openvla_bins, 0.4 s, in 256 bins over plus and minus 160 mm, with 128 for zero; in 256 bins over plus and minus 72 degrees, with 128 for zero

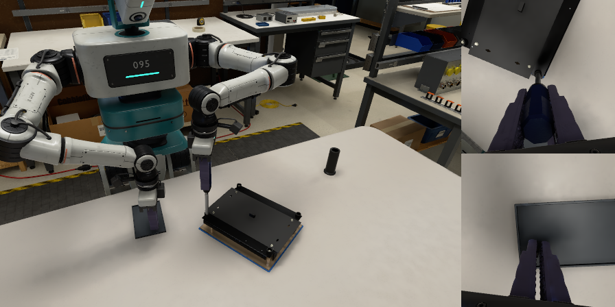R -244 227 1011, -3 83 56, -13 -56 82, 6. L -72 82 920, -3 82 57, -8 56 -82, 29. Base. Camera 782, 2 -82 -57

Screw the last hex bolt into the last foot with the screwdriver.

126 130 129 128 128 128 1 128 128 128 128 128 128 0 128 128 128
